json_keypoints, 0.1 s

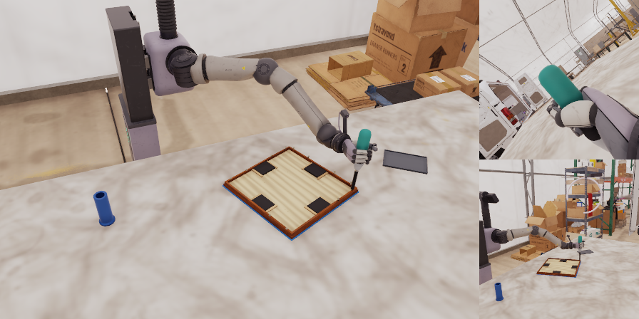R 489 -725 180, 72 -69 9, -69 -71 9, 0, tips 30 49 89, 16 28 65, 4 26 63, -7 23 60. Base. Camera -233 -1495 914, 28 74 -61, 94 -35 0
{"arm": {"points": [402.3, -642.5, 169.3, 495.7, -717.8, 179.5, 481.8, -732.1, 181.4], "thumb": [30.4, 49.2, 88.7], "index": [16.4, 27.9, 64.6], "middle": [4.3, 25.8, 63.2], "ring": [-7.1, 22.7, 59.6]}, "base": [0.0, 0.0, 0.000]}

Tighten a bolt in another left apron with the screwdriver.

{"arm": {"points": [401.5, -643.8, 163.0, 494.7, -719.4, 173.5, 480.8, -733.7, 175.3], "thumb": [28.9, 60.3, 81.7], "index": [16.3, 35.9, 41.7], "middle": [3.9, 38.8, 47.2], "ring": [-7.9, 34.6, 42.5]}, "base": [0.1, 0.0, 0.000]}
